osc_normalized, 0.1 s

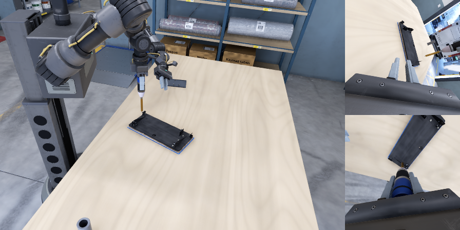R 380 -102 1000, 1 1 -100, 17 -99 -1, 35. L 505 113 866, 2 -90 -43, -74 -31 60, 18. Base. Camera 402 -1124 1575, 11 80 -59, 99 -9 6

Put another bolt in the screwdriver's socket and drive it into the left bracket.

[-0.050, -0.050, -0.044, 0.000, 0.000, 0.000, 0.54, 0.027, 0.077, -0.005, 0.072, 0.198, 0.125, 0.68, 0.000, 0.000, 0.000]
